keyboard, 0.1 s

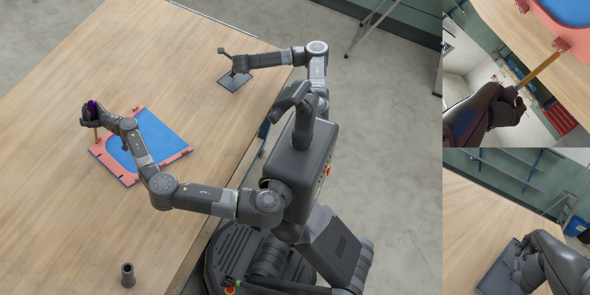R 250 1600 1586, -19 97 14, 48 -3 88, 0, tips 17 36 107, 19 58 108, 6 43 74, -10 40 66, -21 39 60. L -355 1468 1158, -99 10 -13, 12 -17 -98, 0, tips 35 -62 104, 20 -35 71, 6 -34 71, -9 -30 67, -21 -29 65. Base. Camera 1631, 10 80 59, 99 -12 0

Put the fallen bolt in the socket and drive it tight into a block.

L> f1 index -1 0 0
